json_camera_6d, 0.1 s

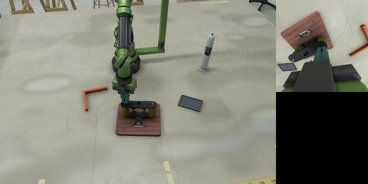R -57 33 1049, 0 69 73, -96 -21 20, 6. Camera 1652, 0 -70 -72
{"arm": {"position": [-0.057, 0.033, 1.049], "rotation": [-0.291, 0.696, -0.656, -0.957, -0.211, 0.200], "gripper": 0.006}}

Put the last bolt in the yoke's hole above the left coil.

{"arm": {"position": [-0.057, 0.035, 1.050], "rotation": [-0.291, 0.678, -0.675, -0.957, -0.209, 0.202], "gripper": 0.000}}
